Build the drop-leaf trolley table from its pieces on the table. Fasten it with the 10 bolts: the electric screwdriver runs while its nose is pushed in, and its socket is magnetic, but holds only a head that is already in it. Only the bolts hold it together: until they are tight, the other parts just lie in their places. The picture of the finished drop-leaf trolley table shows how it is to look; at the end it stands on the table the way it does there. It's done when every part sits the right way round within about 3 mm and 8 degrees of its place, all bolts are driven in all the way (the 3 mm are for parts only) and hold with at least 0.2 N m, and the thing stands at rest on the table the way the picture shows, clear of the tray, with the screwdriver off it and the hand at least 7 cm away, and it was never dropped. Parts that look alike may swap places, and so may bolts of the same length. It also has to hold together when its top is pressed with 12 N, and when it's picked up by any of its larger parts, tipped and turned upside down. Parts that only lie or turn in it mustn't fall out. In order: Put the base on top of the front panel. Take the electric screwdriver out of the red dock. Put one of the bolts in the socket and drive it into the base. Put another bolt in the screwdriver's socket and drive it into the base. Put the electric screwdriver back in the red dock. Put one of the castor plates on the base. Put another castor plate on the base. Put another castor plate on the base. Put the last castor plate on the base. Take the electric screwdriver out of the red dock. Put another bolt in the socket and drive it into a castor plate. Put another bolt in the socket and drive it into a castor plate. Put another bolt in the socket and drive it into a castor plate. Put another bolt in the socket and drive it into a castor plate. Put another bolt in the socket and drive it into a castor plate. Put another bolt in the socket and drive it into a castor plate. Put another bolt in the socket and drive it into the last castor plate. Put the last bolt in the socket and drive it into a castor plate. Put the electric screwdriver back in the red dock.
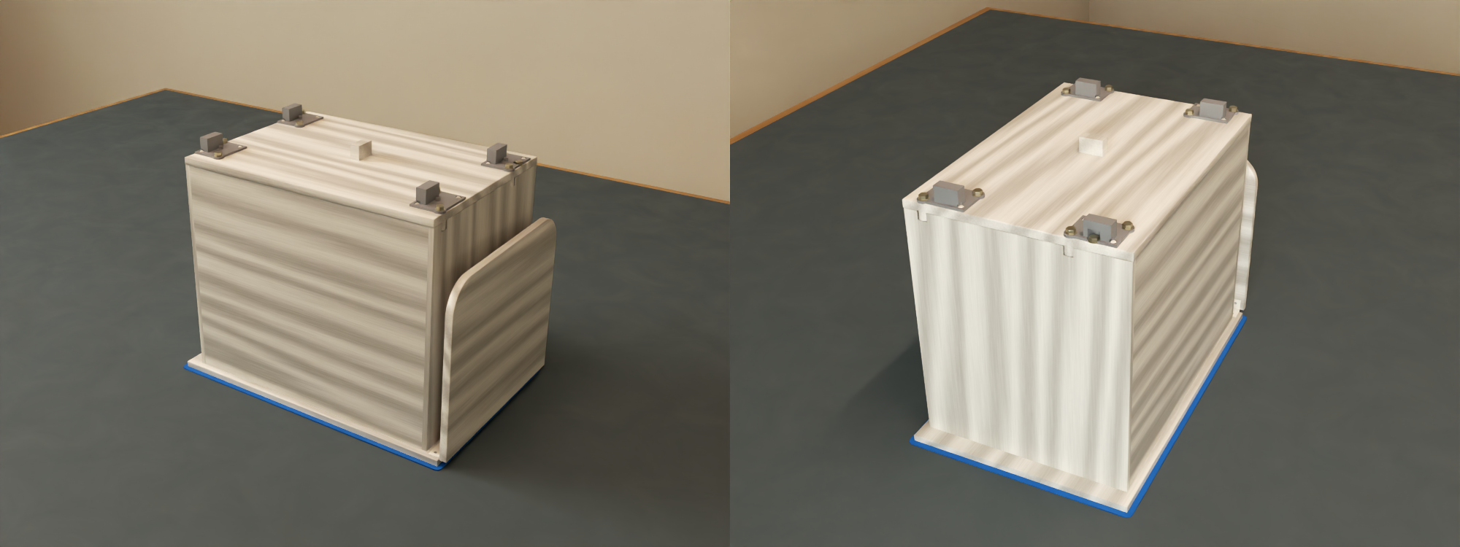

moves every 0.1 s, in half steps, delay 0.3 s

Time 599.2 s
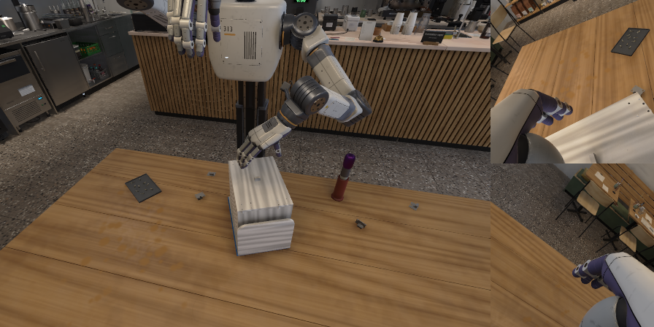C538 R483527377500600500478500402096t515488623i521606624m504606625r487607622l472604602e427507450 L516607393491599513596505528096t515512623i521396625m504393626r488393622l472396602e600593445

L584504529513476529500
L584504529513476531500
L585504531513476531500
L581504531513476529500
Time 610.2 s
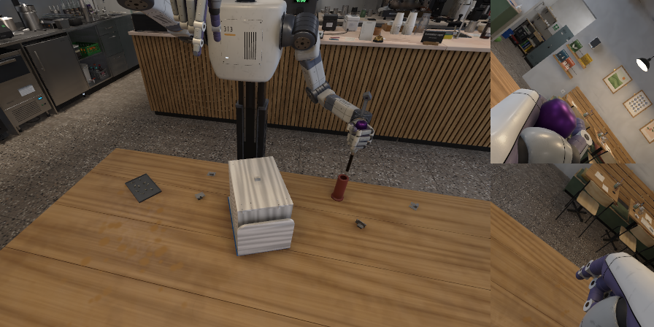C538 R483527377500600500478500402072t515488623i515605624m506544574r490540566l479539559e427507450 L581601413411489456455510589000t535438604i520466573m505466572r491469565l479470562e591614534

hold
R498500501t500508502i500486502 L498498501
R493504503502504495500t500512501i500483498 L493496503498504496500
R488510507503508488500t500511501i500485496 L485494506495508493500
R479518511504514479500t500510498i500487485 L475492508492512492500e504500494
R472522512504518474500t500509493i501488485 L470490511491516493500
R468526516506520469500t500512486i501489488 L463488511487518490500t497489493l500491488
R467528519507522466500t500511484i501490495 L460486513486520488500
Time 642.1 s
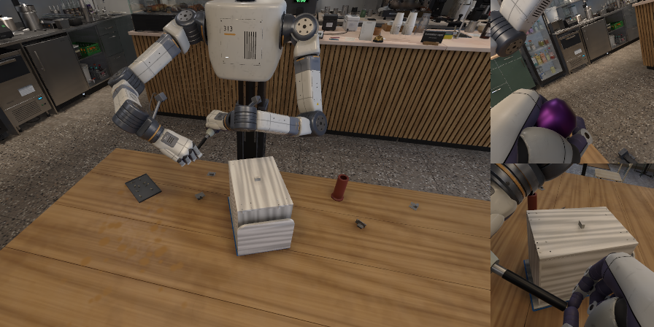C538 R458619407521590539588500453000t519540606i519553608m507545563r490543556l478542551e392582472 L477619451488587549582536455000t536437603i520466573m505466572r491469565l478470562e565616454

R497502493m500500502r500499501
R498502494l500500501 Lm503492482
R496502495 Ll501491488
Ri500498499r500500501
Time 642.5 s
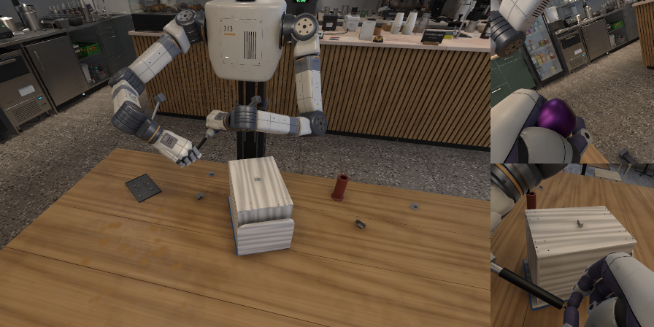C538 R458620406521590539588500453000t519540606i520553607m507545564r490543557l479541552e393582471 L477619451488587549582536455000t536437603i520466573m505466572r491469565l478470562e565616454

Rm500499501
Rt500502499
hold
Rl501499501 Lm502492482
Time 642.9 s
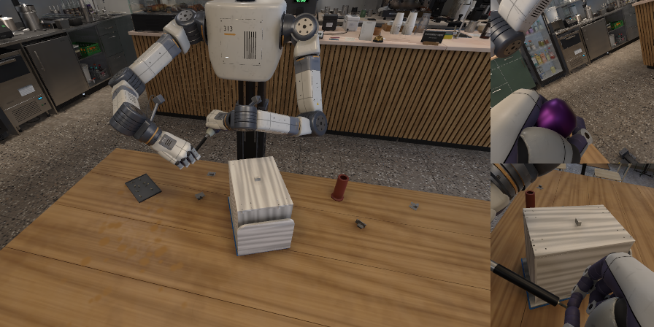C538 R457620405521590539588500453000t518541605i520551606m507545565r490542558l478541553e393582471 L477619451488587548582536455000t536437603i520466573m506466572r491469565l479470562e565616454

hold
Ll500491488
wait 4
Ri500499500
Rt500499500i500501501m500500502r500500502l500500502
Rt500497501i499504501m500500504r500498504
Rt500495501i499506501r500497504l500499505
Rr500498504
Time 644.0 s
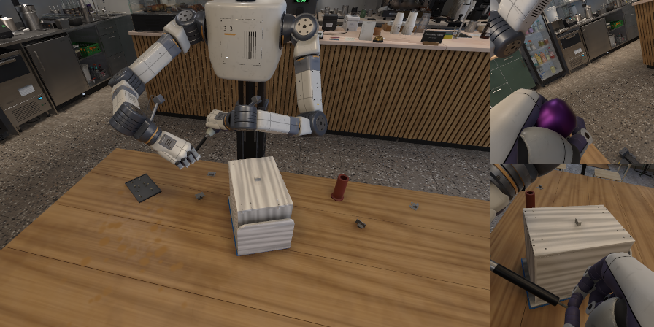C538 R457620405521590539588500453000t518541606i519552607m507544566r490542559l479540553e393582471 L477619451488587548582536455000t536437603i520466573m506466572r491469565l478470562e565616454

Rm500500502l500499503
Rt500496500i500504500m500500502r500500502
Rm500500502l500500501
Rm500500502r500501501
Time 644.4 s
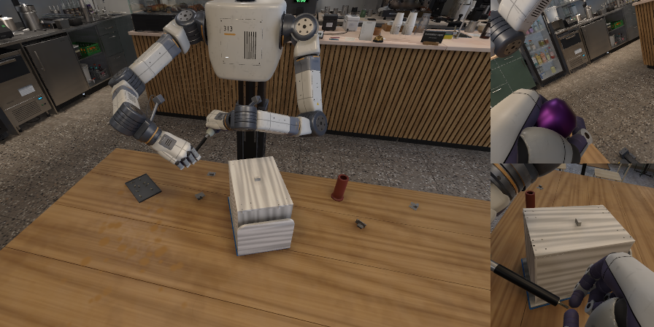C538 R457620405521590539588500453000t518537606i519557608m507544570r490539564l479539558e393582471 L477619451488587548582536455000t536437603i520466573m506466572r491469565l478470562e565616454

Rm500500503r500501501 Lm501492482
hold
R499500498
R498502496 L502498504
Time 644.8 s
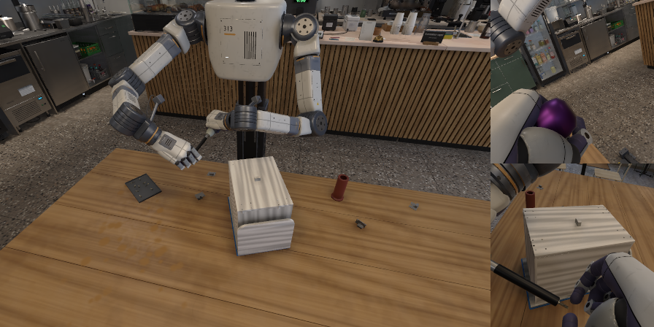C538 R457620405521590539588500453004t518533606i519561608m507544573r490540566l479539559e393582471 L477619451488587548582536455000t536437603i520466573m505466572r491469565l478470562e565616454

L508494518
L515490526500498500500
L517486519503494501500
L517482499508488503500m502492482
L519476479516482506500
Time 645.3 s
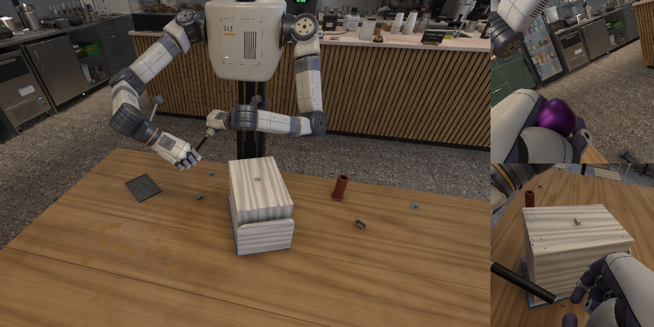C538 R457620405521590539588499453004t518533606i519561608m507544574r490540566l479539560e393582470 L478619454488587548582536455000t536437603i520466573m505466572r491469565l478470562e567616456

R498500496 L522468460521478508500
R495494487 L523460447524474509500
R491490478498500501500 L523456436524472511500
R488488472496500500500 L524454429524470511500
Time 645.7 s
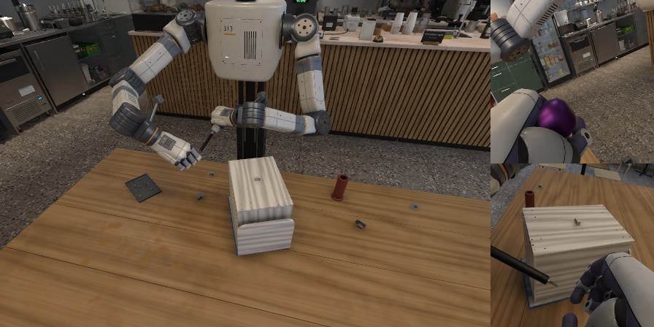C538 R457620405521590539588499453004t518533606i519561608m507544574r490540566l479539560e393582470 L481615453481582553585542467000t536437603i520466573m505466572r491469565l478470562e571617459

R491486469491502499500 L526456428524472511500
R500482465484504498500 L525458431525472509500l499491488
R510482461478506499500 L525462437525472509500
R521482456475508498500 L526464439524470511500
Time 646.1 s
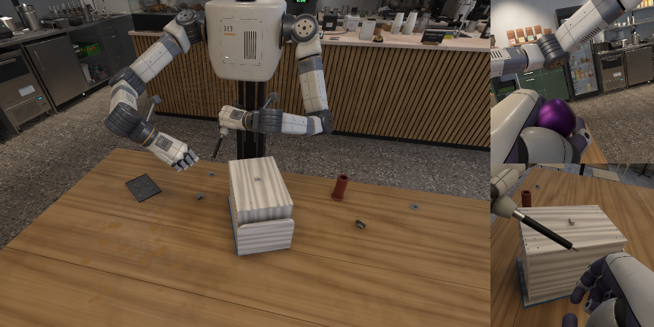C538 R455619400522590537588498452004t518533606i519561608m507544574r490540566l479539560e395581468 L485606440464570561585552492000t536437603i520466573m505466572r491469565l478470562e575617459

R534480453472508497500e508500492 L525464441524470511500
R550480450470510495500 L525466441524470509500l500491488
R562482452470510495500 L524466440525472509500
R571486459472508497500 L525468441524472509500
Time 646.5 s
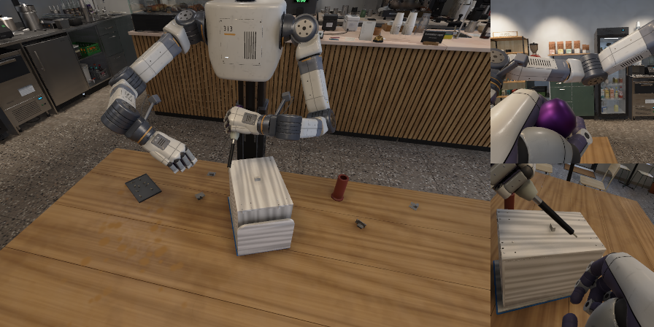C538 R458615391524594522586490449004t518533606i519561608m507544574r490540566l479539560e396580466 L489597427446555564580557518000t536437603i520466573m505466572r491469565l478470562e577617461

R578490464475506498500 L525470441524470511500
R583494471478506499500 L525472441524470511500m503492483
R585496475480506498500e535506481 L525472437525470509500
R579498477481506497500 L527470430525472509500
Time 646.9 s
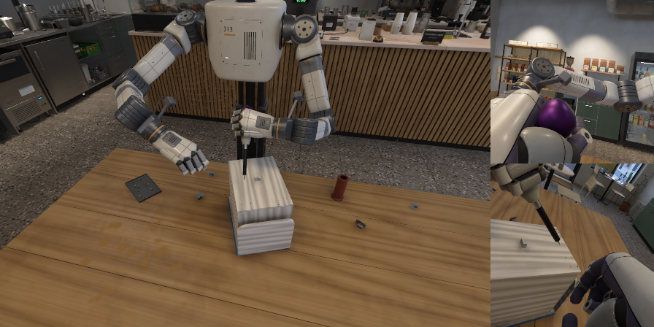C538 R471612381527596502582478448004t518533606i519561608m507544574r490540566l479539560e402582463 L494590415431540560570556544000t536437603i520466573m505466572r491469565l478470562e579618462

R569496479486504497500 L529468425524472509500
R561498485488504498500 L531468419524470509500
R551498487490504498500 L531468419524470509500l501491488
R540500492493502499500 L533468419525470509500
